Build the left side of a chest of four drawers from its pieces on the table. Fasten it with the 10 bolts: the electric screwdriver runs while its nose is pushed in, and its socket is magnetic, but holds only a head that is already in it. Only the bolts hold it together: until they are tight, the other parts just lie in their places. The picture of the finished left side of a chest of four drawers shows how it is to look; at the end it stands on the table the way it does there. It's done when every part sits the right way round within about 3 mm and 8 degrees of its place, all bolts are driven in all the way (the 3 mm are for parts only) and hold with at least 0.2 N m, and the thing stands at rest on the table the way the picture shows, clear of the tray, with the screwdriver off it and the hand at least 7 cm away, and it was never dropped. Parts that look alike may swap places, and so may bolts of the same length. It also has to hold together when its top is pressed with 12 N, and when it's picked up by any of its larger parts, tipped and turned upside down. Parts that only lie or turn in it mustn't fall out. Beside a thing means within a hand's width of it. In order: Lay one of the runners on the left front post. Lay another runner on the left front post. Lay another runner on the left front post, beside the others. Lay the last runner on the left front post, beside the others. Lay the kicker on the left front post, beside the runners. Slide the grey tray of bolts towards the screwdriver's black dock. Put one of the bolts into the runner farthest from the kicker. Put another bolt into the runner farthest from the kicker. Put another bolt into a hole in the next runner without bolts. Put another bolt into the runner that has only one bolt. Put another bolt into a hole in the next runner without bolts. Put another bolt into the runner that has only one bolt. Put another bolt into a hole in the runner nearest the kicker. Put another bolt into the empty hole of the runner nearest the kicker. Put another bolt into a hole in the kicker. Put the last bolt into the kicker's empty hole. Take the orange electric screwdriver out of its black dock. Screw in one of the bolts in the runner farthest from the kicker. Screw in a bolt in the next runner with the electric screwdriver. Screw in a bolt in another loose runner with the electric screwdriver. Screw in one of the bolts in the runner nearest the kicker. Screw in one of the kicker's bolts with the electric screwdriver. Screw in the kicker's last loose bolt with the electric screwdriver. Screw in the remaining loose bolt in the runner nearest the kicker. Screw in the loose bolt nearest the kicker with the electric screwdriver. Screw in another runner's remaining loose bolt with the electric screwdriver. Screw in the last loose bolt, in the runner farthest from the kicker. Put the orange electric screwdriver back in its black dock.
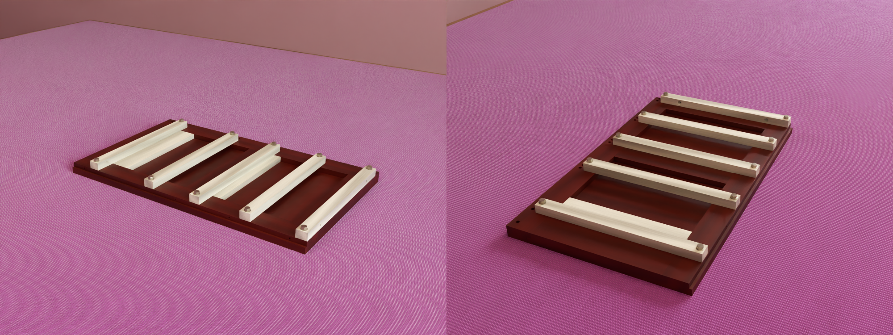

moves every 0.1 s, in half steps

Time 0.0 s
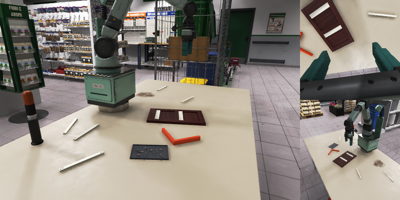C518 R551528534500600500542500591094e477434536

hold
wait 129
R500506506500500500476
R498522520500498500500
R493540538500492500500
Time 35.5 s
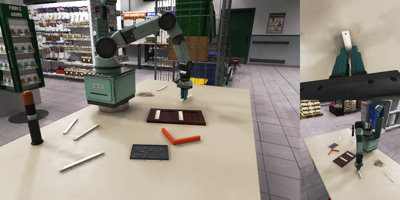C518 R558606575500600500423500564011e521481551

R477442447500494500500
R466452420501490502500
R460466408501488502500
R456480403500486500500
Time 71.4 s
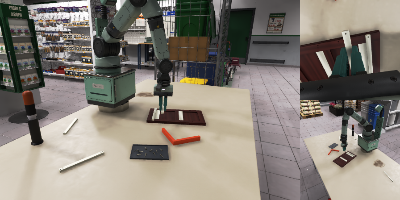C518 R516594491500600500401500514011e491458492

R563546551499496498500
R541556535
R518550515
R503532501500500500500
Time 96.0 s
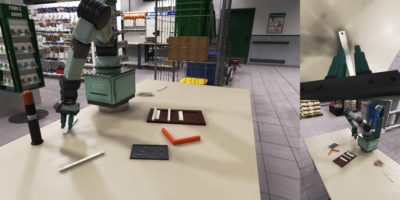C518 R396609468481598500402481498022e445481455

R510506499
R510506499
R508506499
R506504500
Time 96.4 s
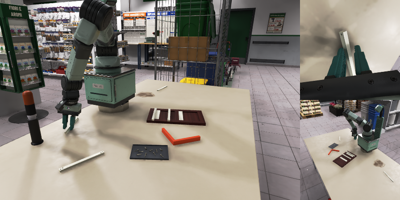C518 R398610468481598499402481498022e448481455

R504502501
hold
hold
hold
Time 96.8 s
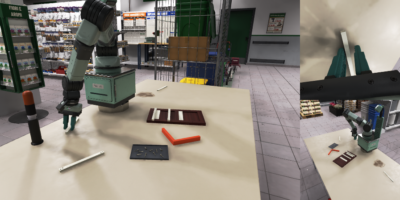C518 R399610468481598499402481498022e448482454

Re531518499
hold
hold
hold
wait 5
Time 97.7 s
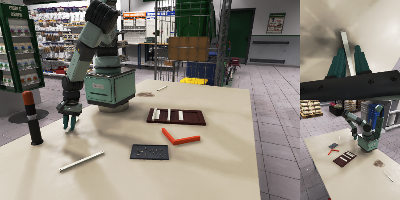C518 R399610468481598499402481498022e452484454

R502500499
R508500499
R515498501
R519498500499500498500
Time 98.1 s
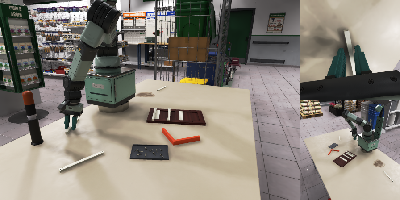C518 R401610468481598499402481498022e454484455

R519498500500500494500
R517498501500500487500
R515498501502500480500
R510494499501500470500
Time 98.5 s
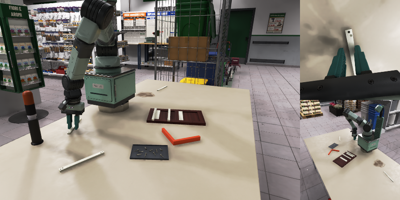C518 R405610468492600500400492498022e448480455

R506490498501500464500
R502490499500500462500
R497492499500500466500
R496494501500500479500
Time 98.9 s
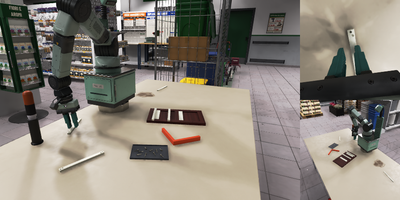C518 R405608467514599500401514498022e426474458

R499498503501500491500
hold
hold
hold
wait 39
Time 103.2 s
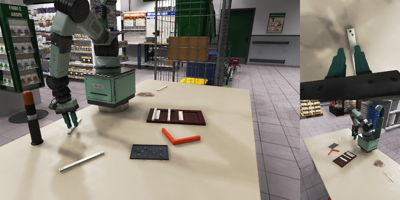C518 R405608468518598500402518498022e424474458

R502504499499502498500
R502508499
R500508500
hold
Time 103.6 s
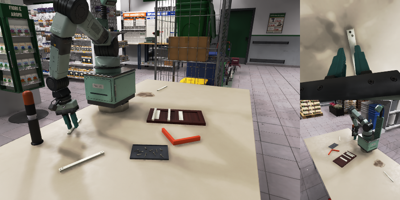C518 R405609468519598500402519499022e423476458

R500504500
R500506500
R496506499
R492506501
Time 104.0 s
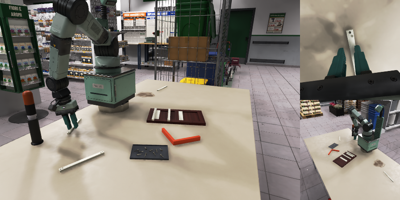C518 R404609468519598500402519499022e422476458

R489506499
R491506499
R492506501
R494504500
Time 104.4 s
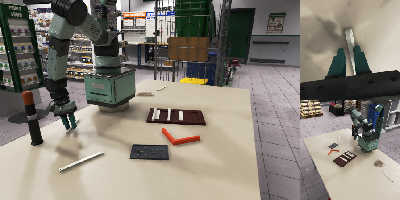C518 R402610468519598500402519499022e421477457

hold
hold
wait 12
R496498501
R488498502
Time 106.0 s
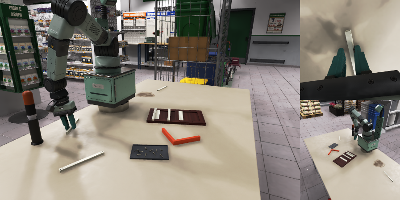C518 R402610468519598500402519499022e421477458

R479498500
R479498500501500502500
R484498501500502506500
R485498500500500513500
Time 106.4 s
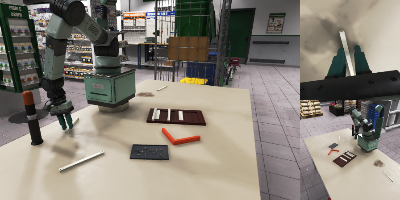C518 R398610468517599500401517499022e419477458

R487496500499500517500
R491494499500500519500
R498494501500500519500
R509494501500500515500
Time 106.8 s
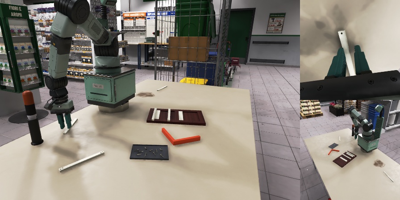C518 R396609468504600500400504499022e425475458

R513496502501500508500
R509498501499500504500
hold
hold
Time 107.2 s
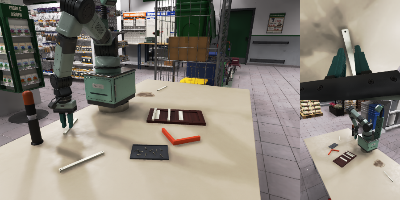C518 R398608468500600499400500499022e429475457

hold
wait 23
R500502500500500500504
R500508500500498500500
R502514499
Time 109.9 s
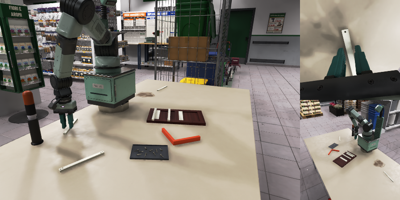C518 R398609468500600499400500499026e429476457

R499514498
R499512498
hold
hold
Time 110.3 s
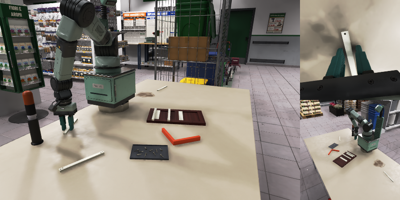C518 R398611468500600499400500498026e429478456

hold
R500500500500500500474
hold
hold
hold
